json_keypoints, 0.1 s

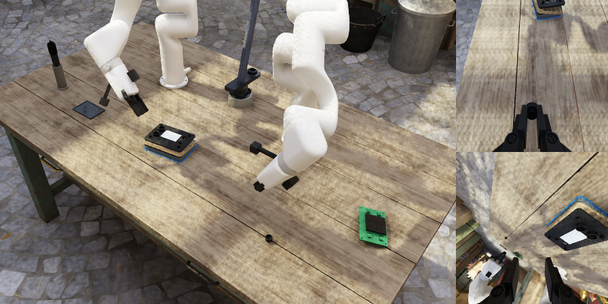R 477 -62 965, 0 69 -72, -73 -49 -47, 38. L 460 446 911, 0 -54 -84, -100 0 0, 13. Camera 1283 988 1878, -59 -48 -65, -63 77 0
{"right": {"points": [477.5, -145.3, 1051.4, 498.7, -47.8, 978.7, 456.1, -76.7, 951.0]}, "left": {"points": [459.2, 510.7, 1012.7, 442.8, 446.5, 911.3, 476.3, 446.4, 911.5]}}

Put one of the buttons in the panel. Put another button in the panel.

{"right": {"points": [473.8, -158.0, 1058.1, 498.1, -49.7, 1004.0, 448.8, -67.2, 978.2]}, "left": {"points": [454.3, 472.4, 1022.0, 440.4, 394.7, 930.5, 468.3, 394.7, 930.5]}}
